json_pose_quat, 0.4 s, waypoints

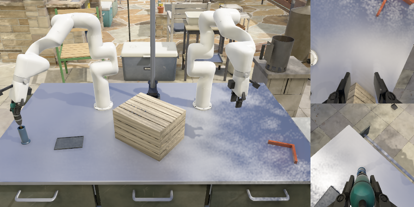R 424 -700 217, 30 -30 -91, -71 -70 0, 34. L 401 431 249, 0 0 -100, 98 17 0, 50. Camera 1581 5 976, -85 1 -53, 1 100 0
{"right": {"position": [0.424, -0.700, 0.217], "rotation": [0.085, 0.901, -0.375, 0.200], "gripper": 0.034}, "left": {"position": [0.401, 0.431, 0.249], "rotation": [0.001, 0.643, 0.766, 0.000], "gripper": 0.050}}

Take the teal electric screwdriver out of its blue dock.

{"right": {"position": [0.424, -0.698, 0.287], "rotation": [0.084, 0.902, -0.373, 0.200], "gripper": 0.000}}
